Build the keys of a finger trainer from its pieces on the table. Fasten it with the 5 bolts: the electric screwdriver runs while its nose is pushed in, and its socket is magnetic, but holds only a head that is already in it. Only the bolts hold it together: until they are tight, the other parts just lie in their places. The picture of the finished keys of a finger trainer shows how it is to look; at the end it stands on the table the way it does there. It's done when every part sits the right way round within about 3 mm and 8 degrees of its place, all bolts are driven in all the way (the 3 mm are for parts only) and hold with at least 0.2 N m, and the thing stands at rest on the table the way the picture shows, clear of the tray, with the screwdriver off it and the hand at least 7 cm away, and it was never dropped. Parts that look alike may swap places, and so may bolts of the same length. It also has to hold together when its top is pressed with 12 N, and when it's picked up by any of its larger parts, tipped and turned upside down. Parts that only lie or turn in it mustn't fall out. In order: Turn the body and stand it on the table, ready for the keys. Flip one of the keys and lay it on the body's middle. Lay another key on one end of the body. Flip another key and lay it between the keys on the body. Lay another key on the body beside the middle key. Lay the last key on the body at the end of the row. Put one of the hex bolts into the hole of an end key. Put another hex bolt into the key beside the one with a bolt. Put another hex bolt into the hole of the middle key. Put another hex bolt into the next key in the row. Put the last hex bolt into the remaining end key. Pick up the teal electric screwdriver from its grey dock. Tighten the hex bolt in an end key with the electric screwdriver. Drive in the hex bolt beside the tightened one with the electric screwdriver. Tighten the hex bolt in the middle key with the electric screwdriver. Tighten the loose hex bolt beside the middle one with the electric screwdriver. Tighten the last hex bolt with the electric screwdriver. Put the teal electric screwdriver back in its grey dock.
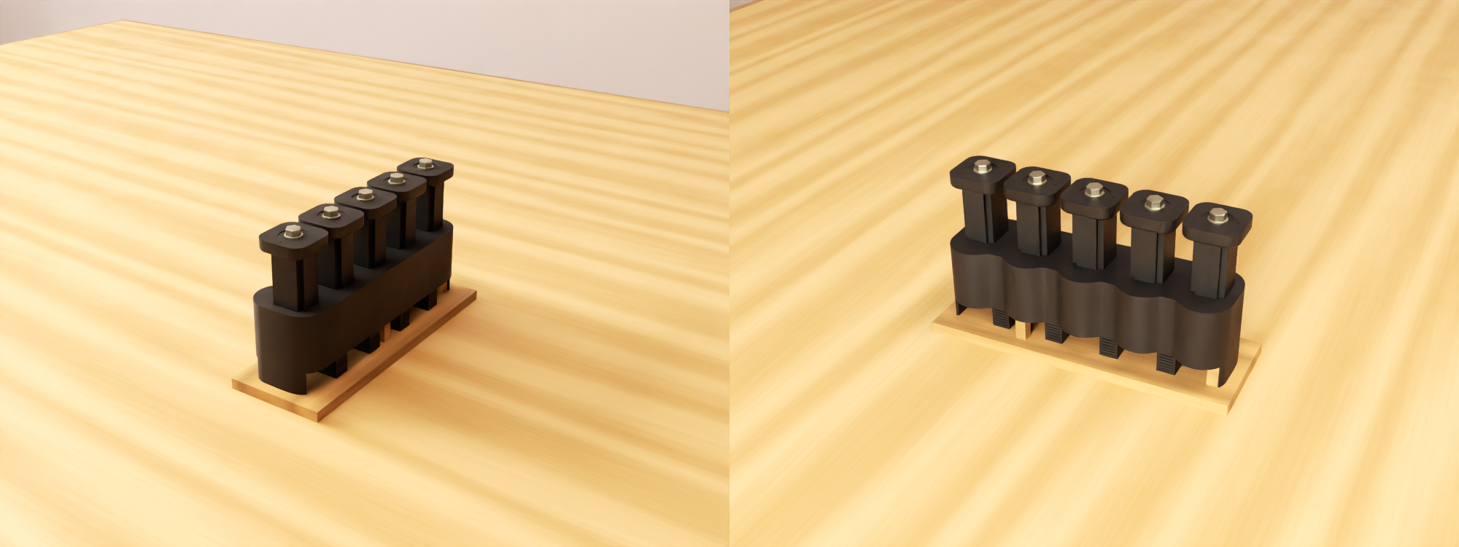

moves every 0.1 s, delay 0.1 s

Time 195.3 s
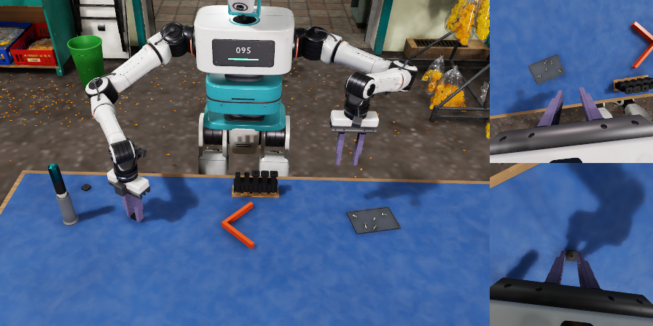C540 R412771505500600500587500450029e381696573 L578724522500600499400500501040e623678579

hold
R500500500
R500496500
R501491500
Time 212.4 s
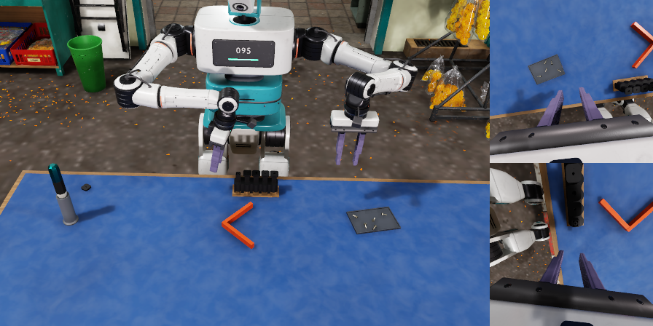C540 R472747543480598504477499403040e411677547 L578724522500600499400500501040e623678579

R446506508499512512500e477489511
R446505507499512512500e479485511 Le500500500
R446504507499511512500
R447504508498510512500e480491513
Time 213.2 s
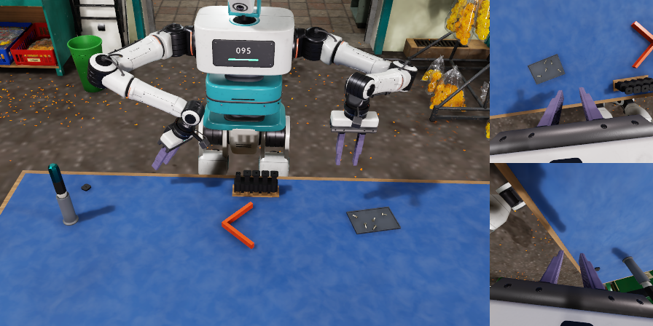C540 R424752549449585511449480416040e390668558 L578724522500600499400500501040e623679579

R448506507496510513500
R449505507496509513500e485501515
R449504508495508513500
R449505508494508513500
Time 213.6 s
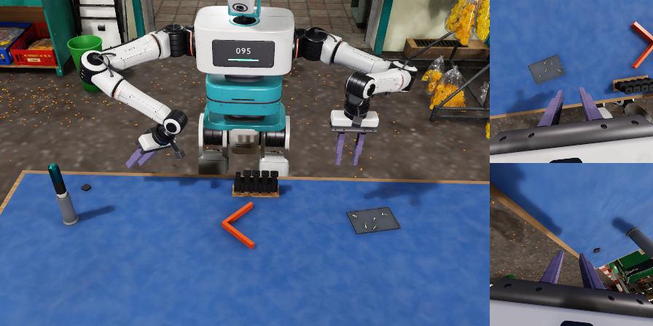C540 R400754552436575514442465427040e381669566 L578724522500600499400500501040e623679579

R449506508494508513500
R446506508494508513500
R443506509493508514500
R444506510493507514500
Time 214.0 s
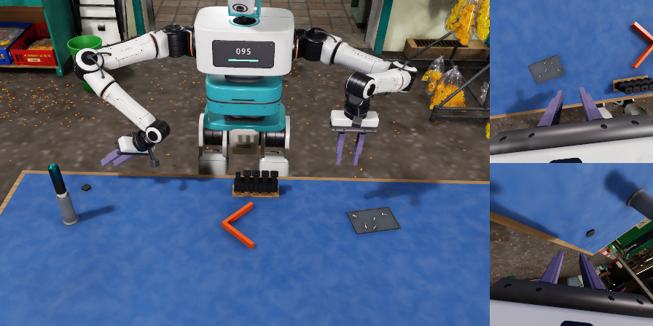C540 R377757555424563517442447439040e374671574 L578724522500600499400500501040e623679578

R447506509492506513500
R449505507492505513500e491510517
R450505506492505513500
R451505506492505512500e494511513
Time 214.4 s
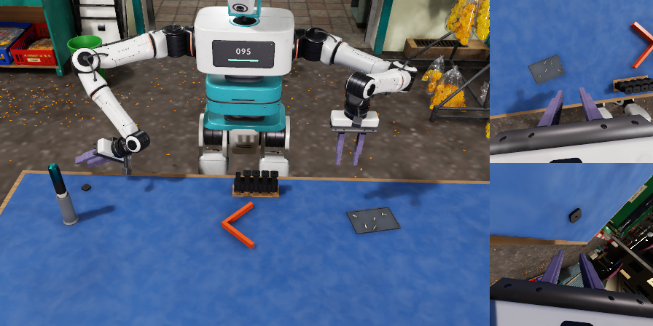C540 R353759559415549519449429452040e369675582 L578724522500600499400500501040e623679578

R454504506493504511500e494513515 Le500499500
R464503504495503509500
R477502502496501506500
R490501500
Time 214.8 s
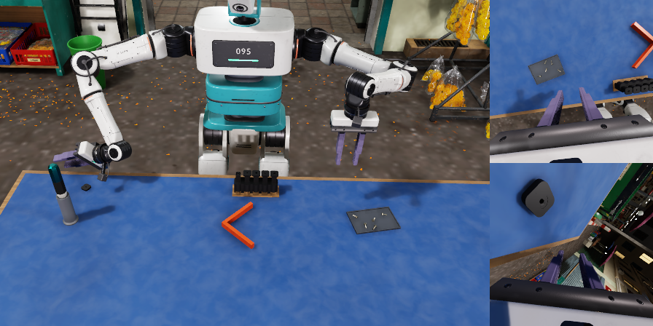C540 R333761561409536521459417463040e367679587 L578723522500600498400500501040e623678578

R497500500499500501500
hold
hold
hold
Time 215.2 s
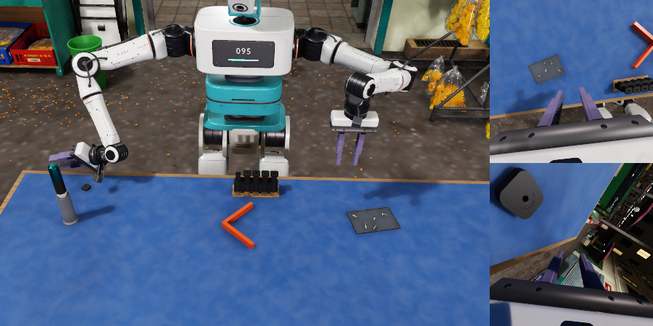C540 R330761561408534520461415465040e367680587 L578724522500600499400500501040e623678579

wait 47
R501500500500500499504
R503498498501499496500
R507494495503498492500
R514491489506495483500
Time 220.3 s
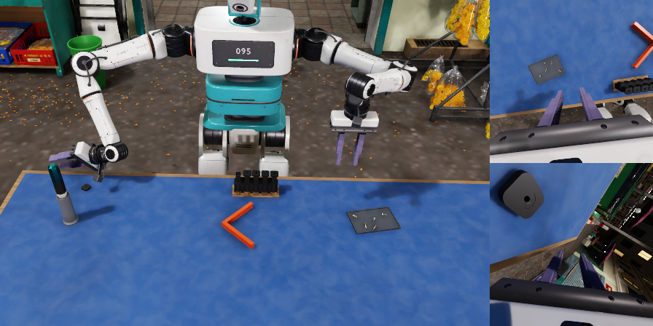C540 R331761560409536520459416464044e366679588 L578724522500600499400500501040e623678578

R521488483508492475500
R526489481508490471500
R528493480508488470500
R529498479507485469500
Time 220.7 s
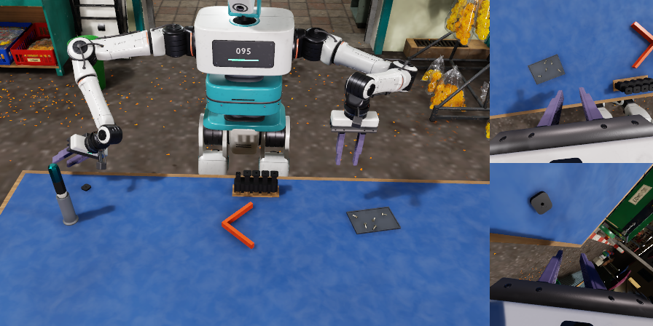C540 R339756554424563516439439450044e362673599 L578724522500600499400500501040e623678578

R529501477505484469500
R527507478503483470500
R525514481501482471500
R522521484500482471500
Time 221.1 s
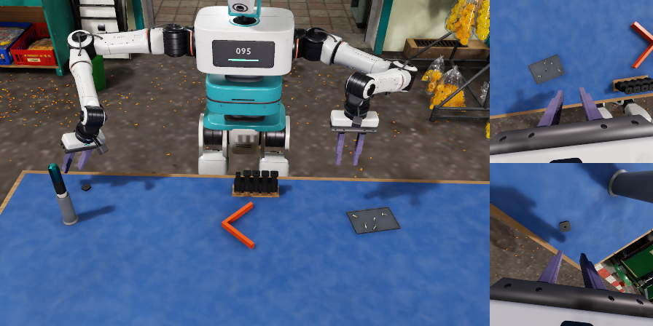C540 R352757545458590509433475430044e360671606 L578724522500600499400500501040e623678579

R520526486498482473500
R514521489497485479500
R508514493497490487500
R504507496498495494500
